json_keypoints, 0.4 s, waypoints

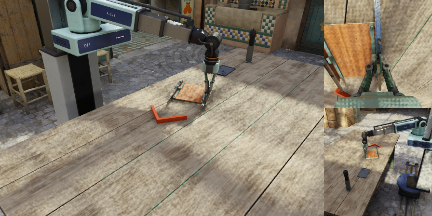R 648 269 52, -1 1 -100, 91 41 0, 7. Base. Camera 1292 -750 610, -60 63 -50, 73 68 0
{"arm": {"points": [649.0, 266.9, 172.0, 635.8, 263.2, 52.0, 660.0, 274.1, 51.9]}, "base": [0.0, 0.0, 0.000]}

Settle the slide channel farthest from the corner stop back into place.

{"arm": {"points": [649.3, 267.0, 170.8, 635.5, 263.1, 50.9, 661.0, 274.5, 50.8]}, "base": [0.0, -0.1, 0.000]}
